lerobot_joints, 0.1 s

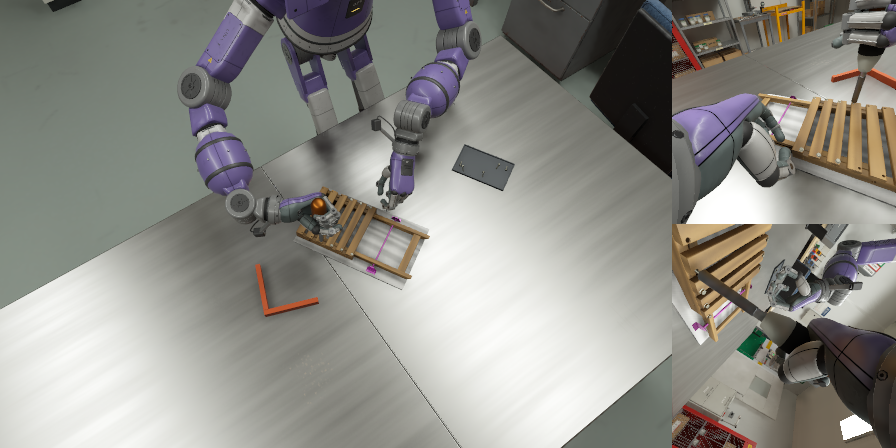R joints 22 56 -6 76 -28 60 -15, 512 -361 172, 97 26 -4, -26 97 -4, 0, tips 35 64 103, 20 36 70, 5 35 69, -9 32 63. L joints 58 4 -65 86 20 -56 57, 445 -195 59, -14 -40 -91, -94 34 0, 3, tips 18 -34 107, 18 -61 107, 6 -43 74, -10 -40 66. Torso joints 458. Base. Camera 899 -590 1100, -39 22 -89, 55 84 -3
{"right_j1.pos": 21.9, "right_j2.pos": 55.6, "right_j3.pos": -6.2, "right_j4.pos": 76.1, "right_j5.pos": -27.8, "right_j6.pos": 60.4, "right_j7.pos": -15.0, "right_grip.pos": 0, "right_thumb_x.pos": 35.1, "right_thumb_y.pos": 63.5, "right_thumb_z.pos": 102.8, "right_index_x.pos": 19.6, "right_index_y.pos": 36.4, "right_index_z.pos": 69.6, "right_middle_x.pos": 5.1, "right_middle_y.pos": 35.4, "right_middle_z.pos": 69.2, "right_ring_x.pos": -9.2, "right_ring_y.pos": 31.9, "right_ring_z.pos": 63.4, "left_j1.pos": 57.8, "left_j2.pos": 3.8, "left_j3.pos": -65.4, "left_j4.pos": 86.3, "left_j5.pos": 19.5, "left_j6.pos": -56.1, "left_j7.pos": 57.5, "left_grip.pos": 3, "left_thumb_x.pos": 17.8, "left_thumb_y.pos": -33.9, "left_thumb_z.pos": 106.7, "left_index_x.pos": 18.4, "left_index_y.pos": -60.8, "left_index_z.pos": 107.3, "left_middle_x.pos": 6.5, "left_middle_y.pos": -43.1, "left_middle_z.pos": 73.7, "left_ring_x.pos": -10.2, "left_ring_y.pos": -39.9, "left_ring_z.pos": 65.7, "t1.pos": 457.7, "forward.pos": 0.0, "left.pos": 0.0, "turn_left.pos": 0.0}

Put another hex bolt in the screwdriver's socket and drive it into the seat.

{"right_j1.pos": 22.1, "right_j2.pos": 54.9, "right_j3.pos": -6.2, "right_j4.pos": 75.3, "right_j5.pos": -27.8, "right_j6.pos": 61.0, "right_j7.pos": -15.8, "right_grip.pos": 0, "right_thumb_x.pos": 33.1, "right_thumb_y.pos": 68.5, "right_thumb_z.pos": 99.8, "right_index_x.pos": 21.0, "right_index_y.pos": 45.5, "right_index_z.pos": 54.7, "right_middle_x.pos": 5.3, "right_middle_y.pos": 45.4, "right_middle_z.pos": 56.2, "right_ring_x.pos": -10.0, "right_ring_y.pos": 43.7, "right_ring_z.pos": 54.0, "left_j1.pos": 57.8, "left_j2.pos": 3.7, "left_j3.pos": -65.3, "left_j4.pos": 86.2, "left_j5.pos": 19.6, "left_j6.pos": -56.1, "left_j7.pos": 57.4, "left_grip.pos": 4, "left_thumb_x.pos": 18.0, "left_thumb_y.pos": -33.4, "left_thumb_z.pos": 106.1, "left_index_x.pos": 18.8, "left_index_y.pos": -60.6, "left_index_z.pos": 107.3, "left_middle_x.pos": 6.5, "left_middle_y.pos": -43.1, "left_middle_z.pos": 73.8, "left_ring_x.pos": -10.2, "left_ring_y.pos": -40.0, "left_ring_z.pos": 65.6, "t1.pos": 457.5, "forward.pos": 0.0, "left.pos": 0.0, "turn_left.pos": 0.0}
